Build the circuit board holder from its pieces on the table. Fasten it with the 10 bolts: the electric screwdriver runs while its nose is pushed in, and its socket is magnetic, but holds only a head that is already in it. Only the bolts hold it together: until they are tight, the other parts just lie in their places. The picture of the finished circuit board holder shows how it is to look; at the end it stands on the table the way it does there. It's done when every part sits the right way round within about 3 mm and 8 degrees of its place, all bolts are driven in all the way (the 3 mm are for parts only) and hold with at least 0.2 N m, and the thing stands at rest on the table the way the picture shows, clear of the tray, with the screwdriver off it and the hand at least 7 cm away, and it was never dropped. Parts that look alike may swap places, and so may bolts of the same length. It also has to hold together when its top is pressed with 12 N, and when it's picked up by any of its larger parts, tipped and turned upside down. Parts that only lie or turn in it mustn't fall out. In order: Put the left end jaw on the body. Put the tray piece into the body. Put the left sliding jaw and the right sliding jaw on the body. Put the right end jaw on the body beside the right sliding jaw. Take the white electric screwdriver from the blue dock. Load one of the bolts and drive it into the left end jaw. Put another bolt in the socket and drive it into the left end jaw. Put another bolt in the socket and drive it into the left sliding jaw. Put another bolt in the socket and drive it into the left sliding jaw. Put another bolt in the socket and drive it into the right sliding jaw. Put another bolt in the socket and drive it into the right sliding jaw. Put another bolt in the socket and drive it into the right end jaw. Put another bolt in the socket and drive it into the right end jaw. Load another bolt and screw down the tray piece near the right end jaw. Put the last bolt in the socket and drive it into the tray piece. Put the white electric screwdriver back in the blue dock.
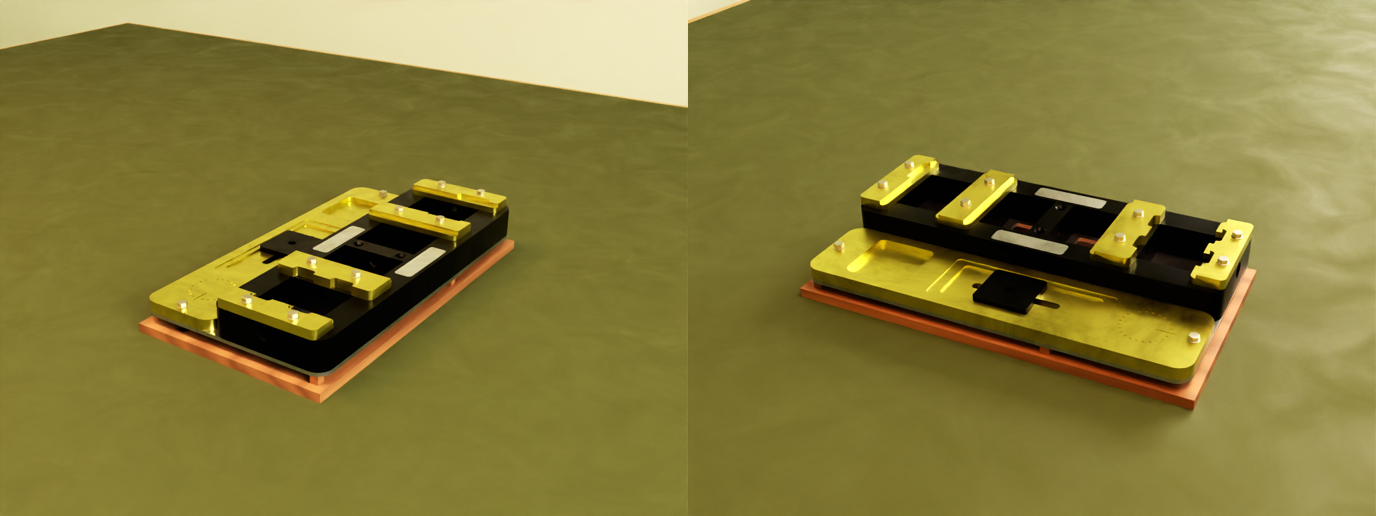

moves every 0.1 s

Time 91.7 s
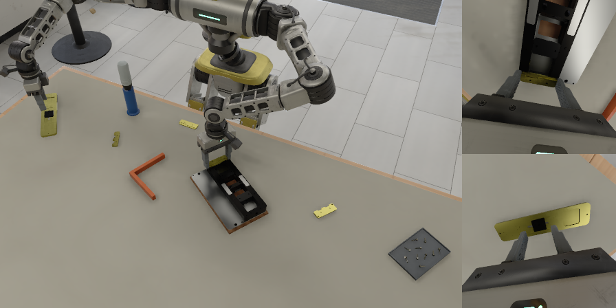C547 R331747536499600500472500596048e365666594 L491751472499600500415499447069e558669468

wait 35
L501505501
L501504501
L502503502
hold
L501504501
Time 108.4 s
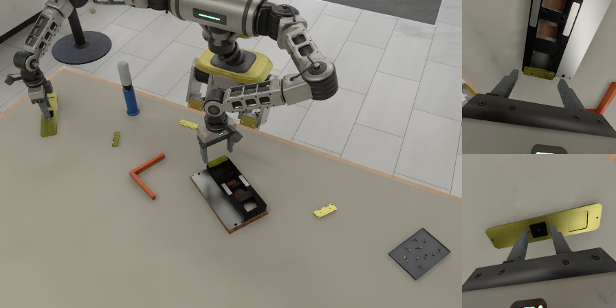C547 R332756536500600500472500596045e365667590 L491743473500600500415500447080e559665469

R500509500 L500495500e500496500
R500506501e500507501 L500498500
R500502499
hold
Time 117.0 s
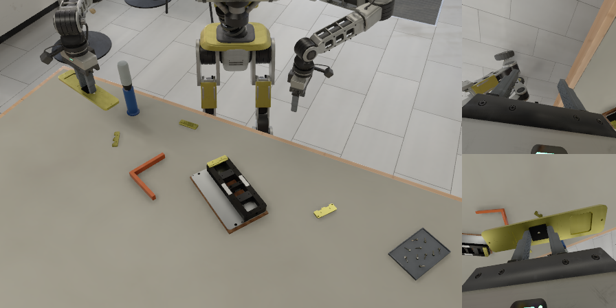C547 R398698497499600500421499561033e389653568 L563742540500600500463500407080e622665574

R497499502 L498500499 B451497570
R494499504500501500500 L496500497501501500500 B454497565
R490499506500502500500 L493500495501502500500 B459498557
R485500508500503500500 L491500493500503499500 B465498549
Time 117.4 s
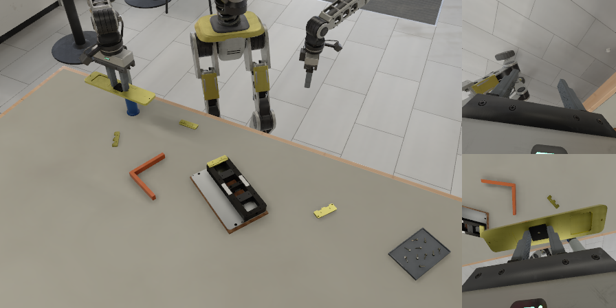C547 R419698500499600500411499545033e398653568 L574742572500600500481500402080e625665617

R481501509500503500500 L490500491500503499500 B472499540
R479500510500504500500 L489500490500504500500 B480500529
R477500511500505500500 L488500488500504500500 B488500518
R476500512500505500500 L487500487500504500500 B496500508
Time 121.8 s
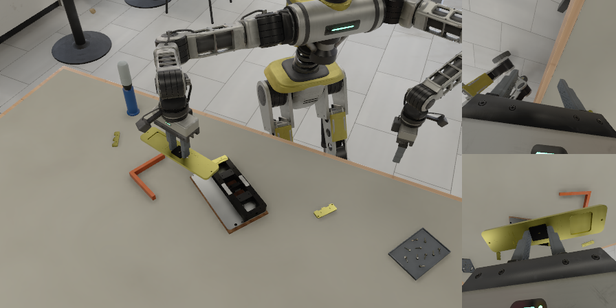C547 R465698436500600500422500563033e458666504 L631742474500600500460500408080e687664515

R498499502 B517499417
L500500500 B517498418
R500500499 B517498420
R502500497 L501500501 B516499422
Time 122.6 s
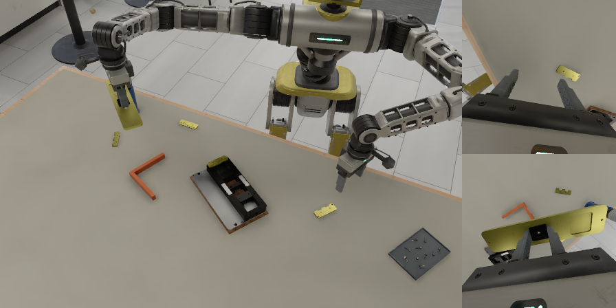C547 R421698485500600500460500591033e446665550 L587742445500600501423501436080e655664455

R504499490500498500500 L507499501 B512500441
R504499488500498500500 L507500500500498500500 B511500446
R504499488500498500500 L508500500 B511500451
R503499488500497500500 L508500500499498500500 B509499457
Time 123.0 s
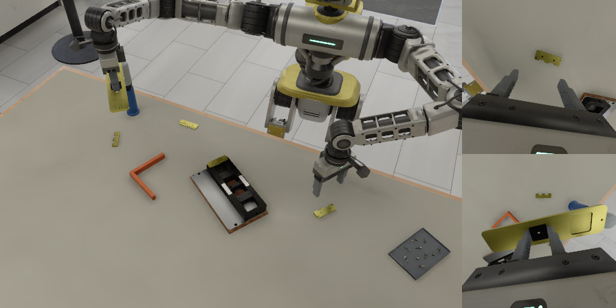C547 R413698503500600500472500596033e447663563 L572742439501600501415501447080e640664439

R503500486500497500500 L508500499500497500500 B508499463
R504499485500497500500 L509500500500497500500 B506500470
R504499483 L511500499500497500500 B505500477
R504498482500497501500 L512500498500497500500 B503500484
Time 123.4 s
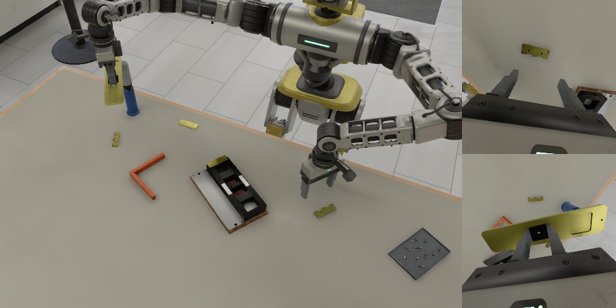C547 R410698509500600500478500598033e447661568 L565742437501600500412501452080e633664431

R503499483500497501500 L511500499500497500500 B502500491
R503499483500497500500 L511500499500497500500
R504499484500497500500 L510500499500497500500
R503499488500498500500 L508500500
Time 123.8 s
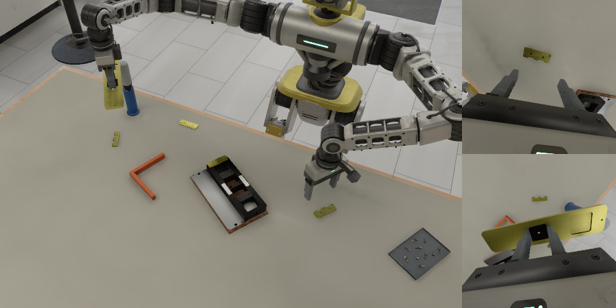C547 R411698504499600500475499597033e446659564 L568742436501600500414501449080e635664431

R501499494500499500500e500494496 L504500500500499500500
hold
R500499499
hold
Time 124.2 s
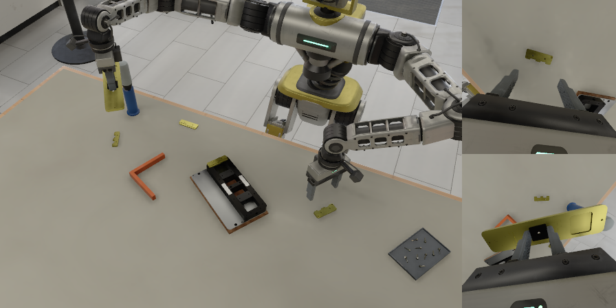C547 R411698502499600500474499597033e446658563 L569742436501600500414501448080e636664431

hold
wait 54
R502500498 L500500500500502500500
R507503495500499500500 L501500499500507500500
R513507489 L502501498500514500500
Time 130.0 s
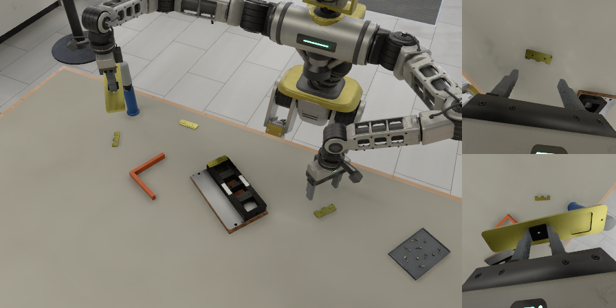C547 R412699501499600500473499596033e446658563 L569742436501600500412501453080e636664431

R521511483500498500500 L503501497500522500500
R528515477500497500500 L503502497500529500503
R533518473500496500500 L503502496500535500500
R536521471500496500500 L504502495500539500489
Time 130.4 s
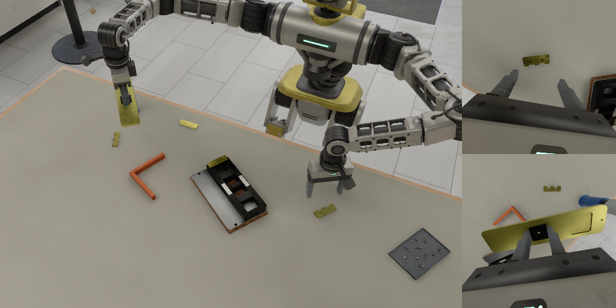C547 R424705491499600501469499595033e446658560 L570743435501600500400501493080e638664432

R537521470500496500500 L504502495500541500500e503497501
R537521470500496499500e499497478 L504502496500541500476
R538521470500496499500 L504501496500540500500
R538521469499496500500 L504502496500539500488
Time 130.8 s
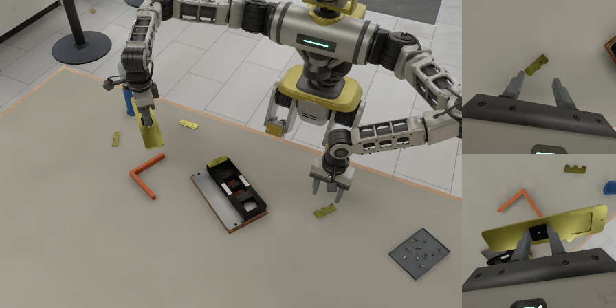C547 R441715478499600501464499593033e445658550 L572743433501600500415501552056e639663432

R538521469499496500500 L504505496500536500500
R538520470500496500500 L503506496500531500496
R537521470500496500500e506500465 L502507498500523500500
R536521470499496500500 L501507499500514501500
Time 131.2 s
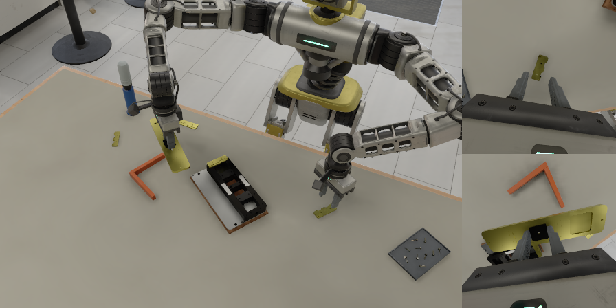C547 R458725465499600500458499591033e447658535 L573746431501600500447501585041e639664432

R537521470499496500500 L501506499500507501500
R537521470500496500500 L501504500
R537521470500496500500 L500502500
R537520471500496500500 L500501500
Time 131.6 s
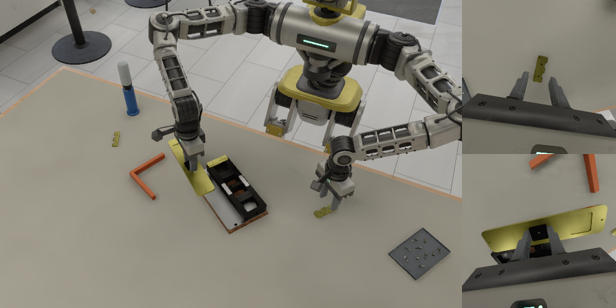C547 R474735452499600500452499588033e453662518 L573748431500600500453500588041e640665432

R535520472499496500500
R530519475499497500500e520509469
R524517480500498500500
R516513487500498500500
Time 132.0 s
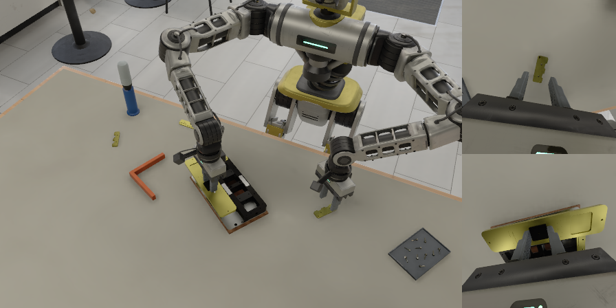C547 R488744441499600500448499586033e462666504 L573748431500600500453500588041e640666432

R509509494
R503506498
hold
hold
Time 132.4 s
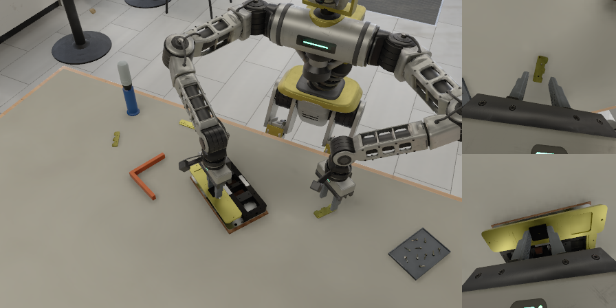C547 R490747439499600500447499585033e464668502 L573748431500600500453500588041e640666432

hold
hold
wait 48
R501501500
R501503500
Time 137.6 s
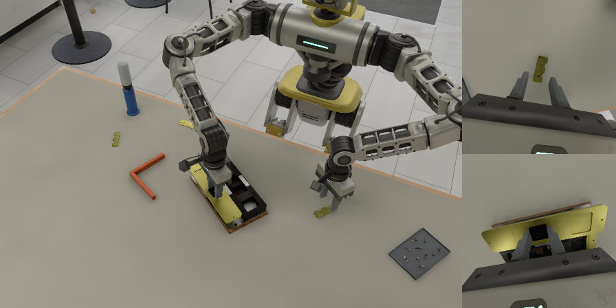C547 R490747439499600500447499585033e464668502 L573748431500600500453500588041e640666432

R502506500
R502509500500499500500
R502510500
R502509500
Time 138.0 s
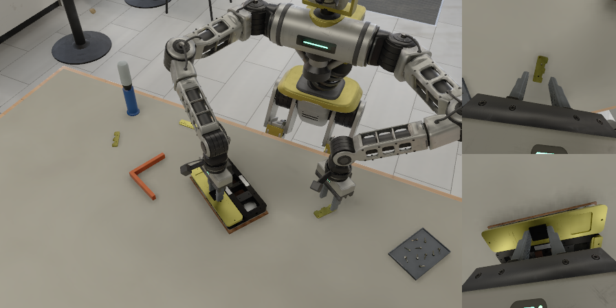C547 R491752439499600500447499585033e464671501 L573748431500600500453500588041e640666432

R502507500
R501505500
R501503500
R501503500
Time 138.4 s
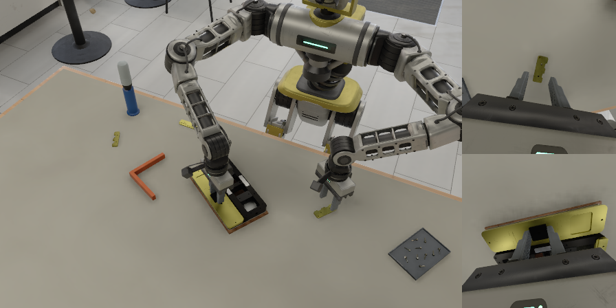C547 R492754439499600500447499585033e465672501 L573748431500600500453500588041e640666432

R500503501
R500502501
R500501501
R500502500
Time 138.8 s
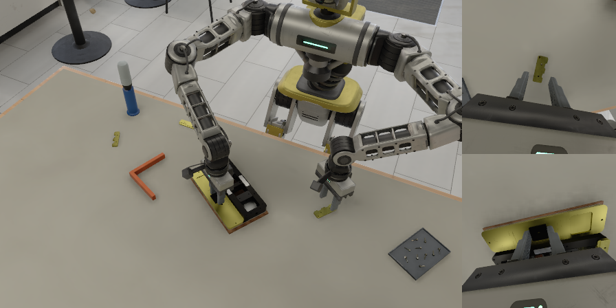C547 R492755440499600500447499585033e465673501 L573748431500600500453500588041e640666432

hold
hold
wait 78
R500502500500500500514
R500502500500500500509
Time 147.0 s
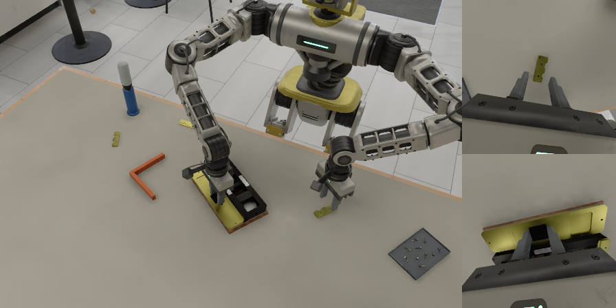C547 R492755439499600500447500585045e465673501 L573748431500600500453500588041e640666432

hold
R500502499
L500501500500500499503
R500498499 L500503500500500499503
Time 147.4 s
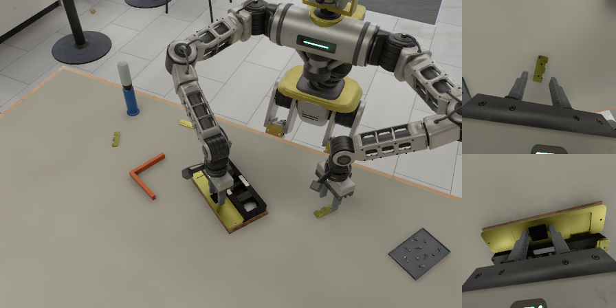C547 R492755440499600501447499585042e465673501 L573748431501600500453501588044e640666432

R500494499 L499507500500500500494
R500486500 L499512501
R500480503500499500506 L500517502500500500493
R498479511500497500500 L500518501
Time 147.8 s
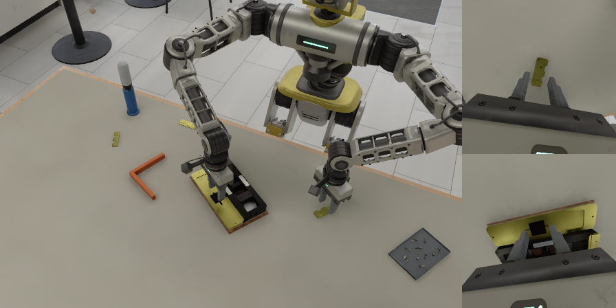C547 R491749441499600500446499584048e464670502 L573754431501600500453501588037e638669432

R494481520500496500515 L500517500
R490487531500494500500 L500513501
R487493541500492500511 L500510501
R484497547500491499500 L500506500
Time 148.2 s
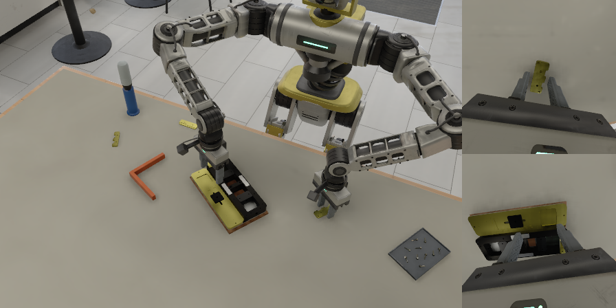C547 R486744456499600499438500578070e455665514 L573759432501600500453501588037e637672431

R483500549501490499510 L500504500
R484501550501490500500e483496546
R484501551500490500506 L500502500500500500463e499499500
R484501551500490500500e489500553 L500501500
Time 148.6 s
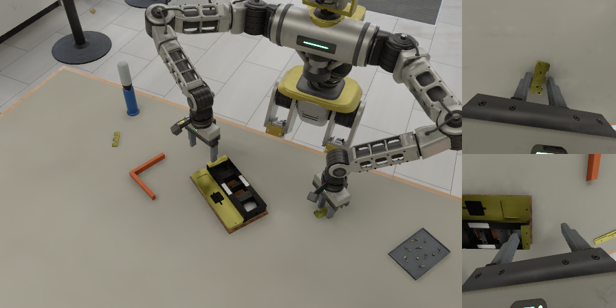C547 R479743478499600499426500567086e447663535 L573760432501600500453501588024e637672431

R484501550501490500500 Le499498500
R484501550501490500500e497508558
R484499550500490500500
R484501552501491500500
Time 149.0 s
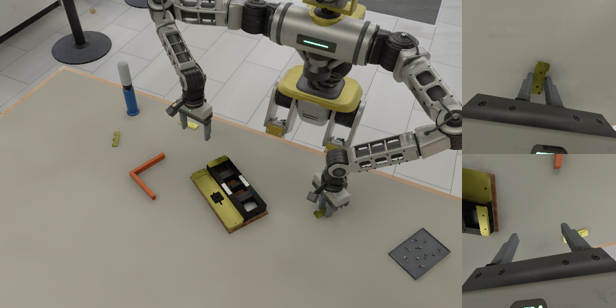C547 R471744500499600499417500555086e445666561 L573760431501600499453501588023e637672431

R484499549501491500500
R485501546501491500500
R486503542501492500500e525514553
R489506534501493500500
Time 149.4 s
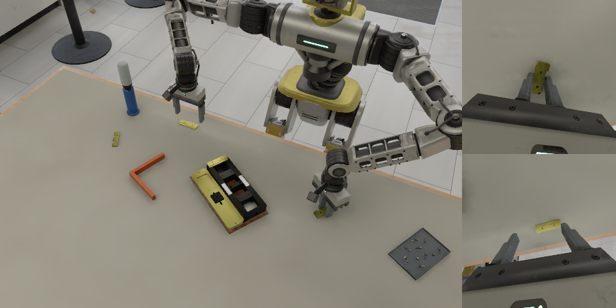C547 R465745520500600499410500544086e454672587 L573760431501600500452501588023e637672431

R493508523500495500500
R495508513
R497506505
hold
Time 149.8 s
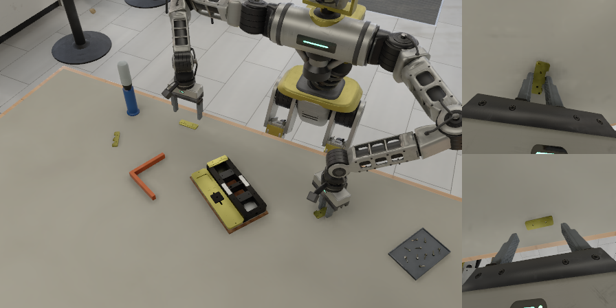C547 R463748525500600500409500541086e458674595 L573760431501600499453501588023e637672431

R500501500
hold
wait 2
R500500500500499500500
hold
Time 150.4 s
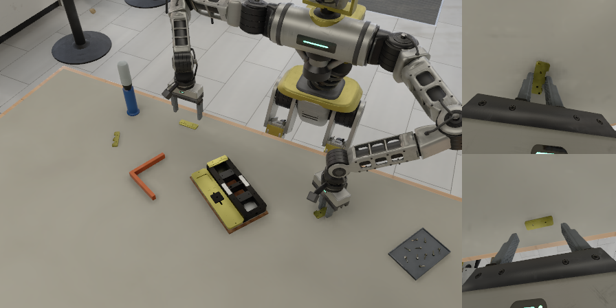C547 R463748525499600500409500541086e458674595 L573760431501600499452501588023e637672431

hold
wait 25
R500502500 L500495501
R500505500500500500503 L500487501
R500511500 L500480500
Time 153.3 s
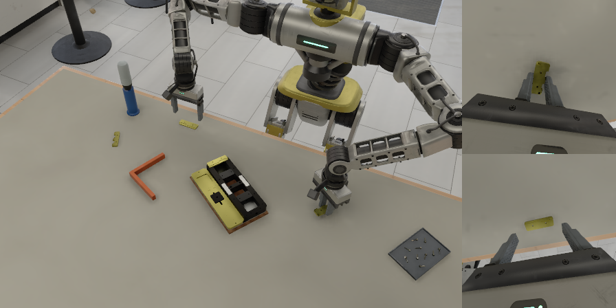C547 R463749525500600500409500541089e458673594 L573757432501600499453501588023e637671431

R500516500500500500493 L500480500
R499518500e493493490 L500486500
R499518501
R500515500 L500499500
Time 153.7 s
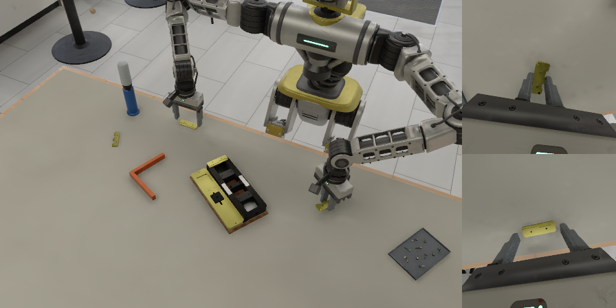C547 R463757525500600500409500541082e455671590 L573752432501600500453501588023e639668432

R500510500
R500506500
R500504500
R500503500
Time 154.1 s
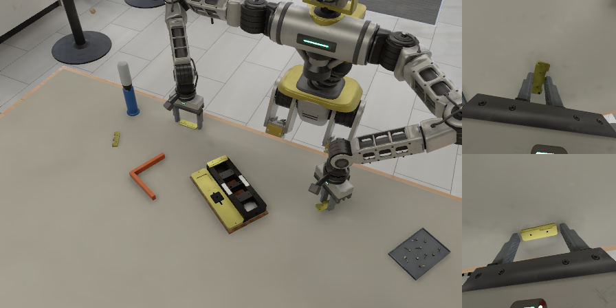C547 R463760525500600500409500541082e454671588 L573752432501600500453501588023e639668432

hold
hold
R500500500500500500460
R500500500500500500460
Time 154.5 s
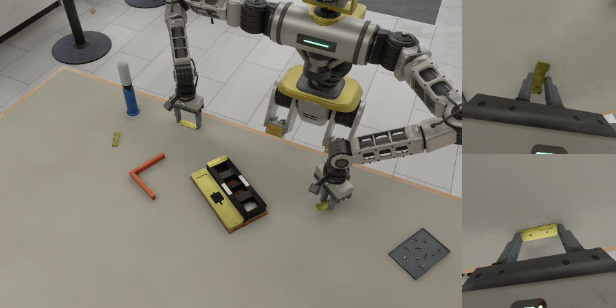C547 R463760525500600500409500541069e454671588 L573752432501600500453501588023e639668432

R500500500500500500460
R500500500500500500490
R500500500500500500490
R500500500500500500490
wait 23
R500497500
R500493500
R501487499500501500500
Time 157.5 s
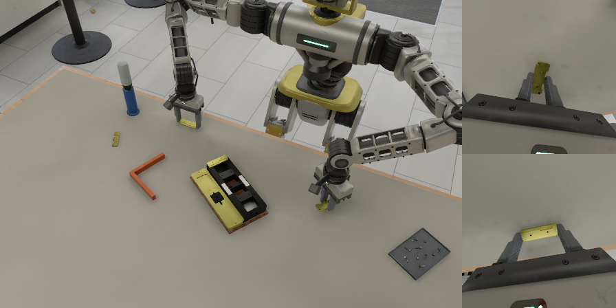C547 R463759525500600500409500541069e455671589 L573752432501600500453501588023e639668432

R501482497500504500500
R504477493500511500500
R507474486501518500500
R512477477501526500500
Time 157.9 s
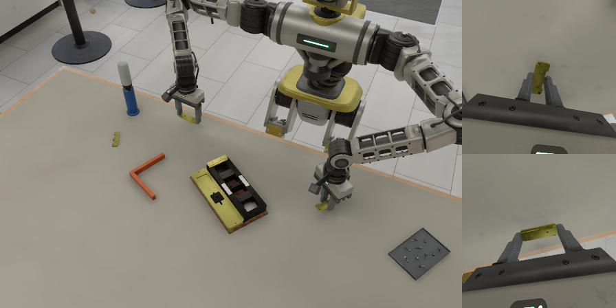C547 R464749522499600500416500555069e455671589 L573752432501600500453501588023e639668432

R516482468500534500500
R520489461500538500500
R523496458500540500500
R525500456500541500500
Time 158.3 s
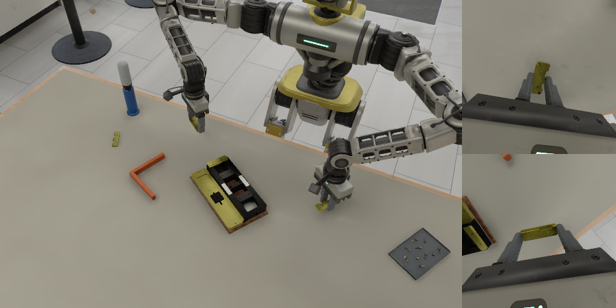C547 R473744506499600501458499591070e447667569 L573752432501600500453501588023e639668432

R524500455499541500500
R524500456499541500500
R524500456499541500500
R524501456499541500500
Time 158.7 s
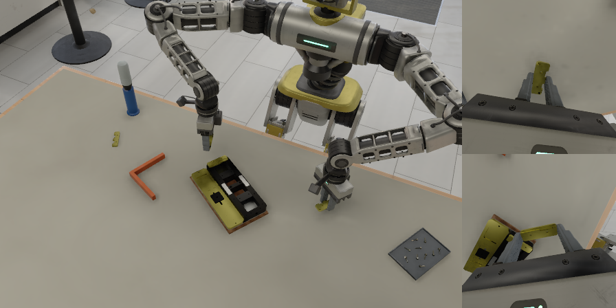C547 R484744486499600501519500598070e445667542 L573752432501600500453501588023e639668432

R524501456499541500500e511500448
R523501457500539500500
R521502460499536500500
R517505469499530500500
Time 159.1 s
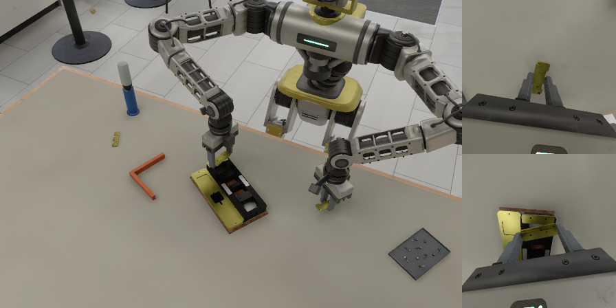C547 R495745467500600501570500571070e452668520 L573752432501600500453501588023e639668432

R512506477499522500500
R507507486500513500500
R503506493500506500500
hold
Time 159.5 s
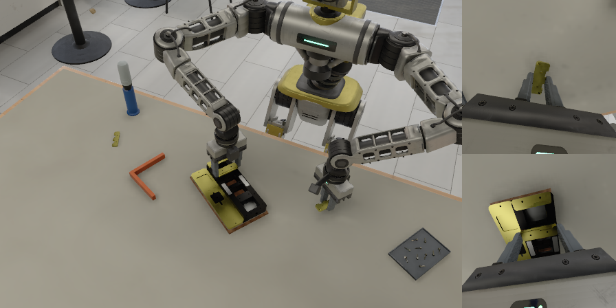C547 R499747460500600501584500554069e455670513 L573752432501600500453501588023e639668432

hold
hold
hold
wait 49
R500501500
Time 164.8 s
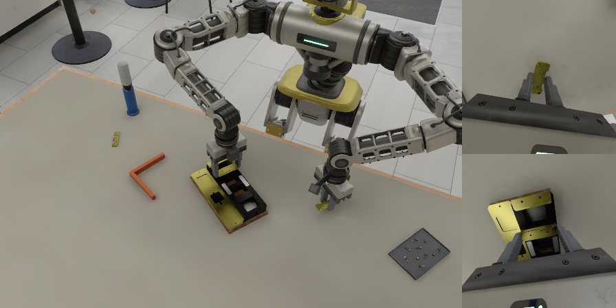C547 R499748460500600500584500554069e455670514 L573752432501600500453501588023e639668432

R500502500
R500503500
R500504500
R500504500
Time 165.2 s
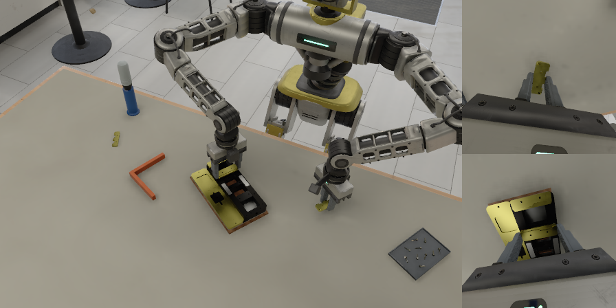C547 R499749461500600501584500554069e456671513 L573752432501600500453501588023e639668432

R500504500
R500504500
R500504500
R500503500
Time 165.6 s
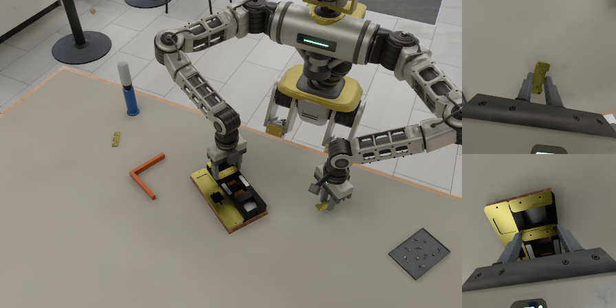C547 R499751460500600500584500554069e456672513 L573752432501600500453501588023e639668432

R500503500
R500503500
R500502500
R500502500
hold
R500503500
